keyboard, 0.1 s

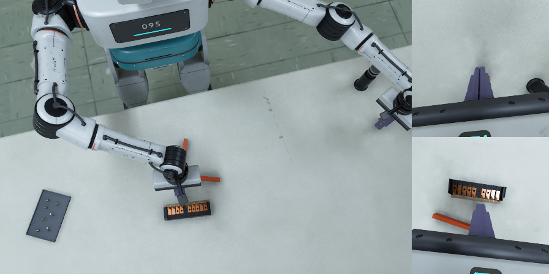R -70 1221 169, 2 98 -21, -99 0 -12, 0. L 594 1253 413, 2 100 -3, -64 3 77, 1. Base. Camera 1278, 1 96 28, 100 -1 0

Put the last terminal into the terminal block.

R> r1 L> a10 r7 s6 q4 x1
